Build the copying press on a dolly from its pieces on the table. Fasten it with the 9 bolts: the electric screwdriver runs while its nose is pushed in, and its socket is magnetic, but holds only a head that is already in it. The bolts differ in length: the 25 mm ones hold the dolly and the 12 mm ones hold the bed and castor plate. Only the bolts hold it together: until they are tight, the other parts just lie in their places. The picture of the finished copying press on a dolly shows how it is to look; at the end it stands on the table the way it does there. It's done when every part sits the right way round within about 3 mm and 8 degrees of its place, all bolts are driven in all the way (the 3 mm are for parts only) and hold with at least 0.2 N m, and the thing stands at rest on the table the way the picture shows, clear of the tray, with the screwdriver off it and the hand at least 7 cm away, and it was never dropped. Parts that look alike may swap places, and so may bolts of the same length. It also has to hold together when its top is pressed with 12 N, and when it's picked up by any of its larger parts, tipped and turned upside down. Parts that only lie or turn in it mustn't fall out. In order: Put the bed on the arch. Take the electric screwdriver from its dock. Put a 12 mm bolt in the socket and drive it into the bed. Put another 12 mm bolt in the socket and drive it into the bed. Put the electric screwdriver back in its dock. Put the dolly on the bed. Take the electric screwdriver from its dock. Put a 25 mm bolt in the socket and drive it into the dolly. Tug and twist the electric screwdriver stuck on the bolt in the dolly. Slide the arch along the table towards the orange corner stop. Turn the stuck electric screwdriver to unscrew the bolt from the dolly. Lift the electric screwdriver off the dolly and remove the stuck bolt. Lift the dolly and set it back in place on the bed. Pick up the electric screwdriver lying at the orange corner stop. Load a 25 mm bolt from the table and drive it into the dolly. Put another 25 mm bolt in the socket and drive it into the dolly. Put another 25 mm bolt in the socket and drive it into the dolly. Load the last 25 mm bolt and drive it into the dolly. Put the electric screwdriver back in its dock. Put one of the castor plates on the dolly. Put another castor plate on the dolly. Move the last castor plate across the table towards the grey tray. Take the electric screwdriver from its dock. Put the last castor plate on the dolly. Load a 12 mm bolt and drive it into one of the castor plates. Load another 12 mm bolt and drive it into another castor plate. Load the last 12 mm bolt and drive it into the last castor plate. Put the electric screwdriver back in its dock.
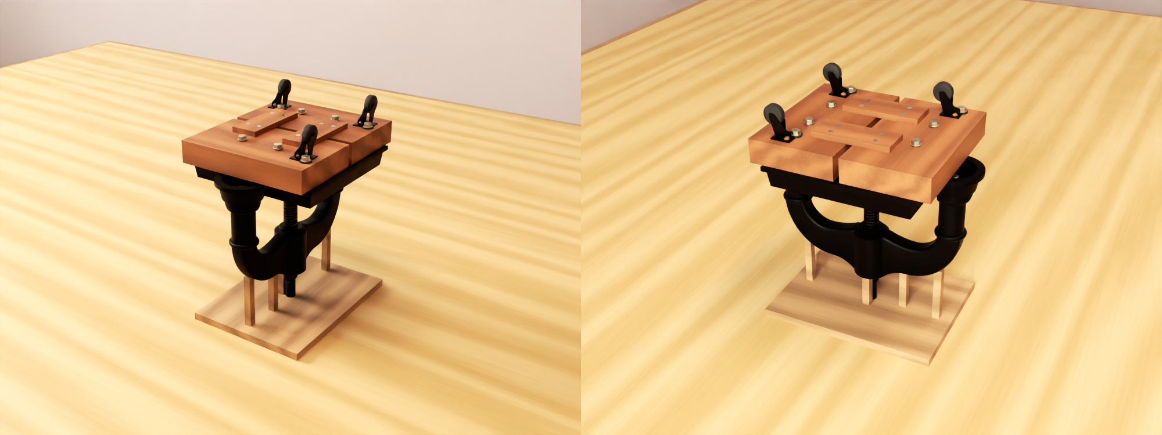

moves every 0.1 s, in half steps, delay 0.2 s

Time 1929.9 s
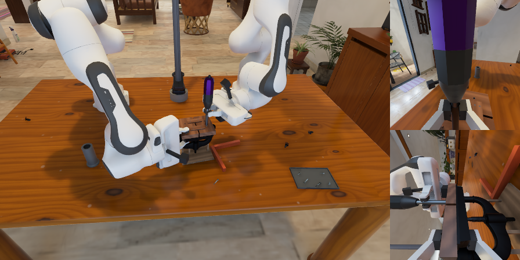C539 R496629408582500557500600499033e407537439 L512611417414498449449504586010e571503490

hold
hold
hold
hold
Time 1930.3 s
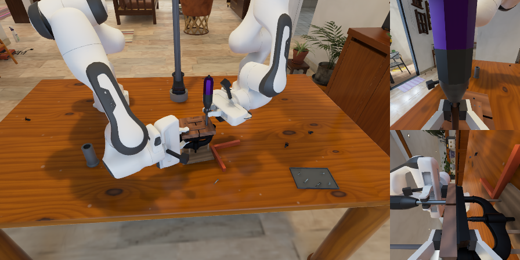C539 R496629408582500557500600499034e407537439 L511611417413498450450503587010e571503490

hold
hold
hold
hold
